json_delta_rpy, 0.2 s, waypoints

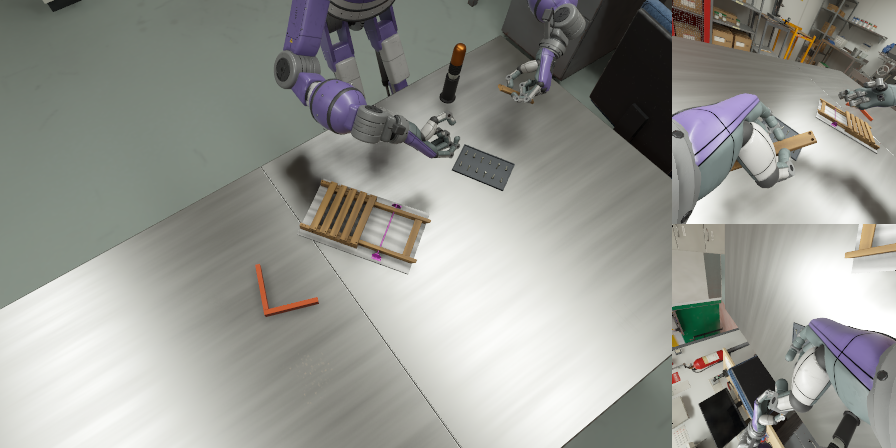R 522 -140 210, 13 98 13, 53 4 -85, 18, tips 17 24 106, 17 70 108, 6 44 74, -10 41 66. L 470 90 139, -31 -76 -57, -94 32 9, 6, tips 17 -33 106, 19 -62 108, 7 -45 63, -10 -44 56. Base. Camera 965 -739 1100, -39 22 -89, 54 84 -3

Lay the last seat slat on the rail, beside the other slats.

{"right": {"position": {"x": -17.1, "y": 36.4, "z": -26.9}, "rotation": {"roll": 3.3, "pitch": -14.2, "yaw": -4.9}, "thumb": {"thumb_x": -0.1, "thumb_y": 0.8, "thumb_z": 0.0}, "index": {"index_x": 0.0, "index_y": 0.1, "index_z": 0.0}, "middle": {"middle_x": 0.0, "middle_y": 0.0, "middle_z": -0.5}, "ring": {"ring_x": 0.0, "ring_y": 0.2, "ring_z": -0.4}}, "left": {"position": {"x": 13.4, "y": -51.9, "z": 40.5}, "rotation": {"roll": -19.9, "pitch": 17.8, "yaw": 13.3}, "grip": 0.00, "thumb": {"thumb_x": 1.0, "thumb_y": -8.9, "thumb_z": -4.3}, "index": {"index_x": 1.2, "index_y": 8.7, "index_z": -4.2}, "middle": {"middle_x": 0.0, "middle_y": 0.0, "middle_z": 0.9}, "ring": {"ring_x": 0.0, "ring_y": 0.9, "ring_z": 1.3}}, "base": {"forward": 0.0, "left": -0.7, "turn_left": 0.0}}
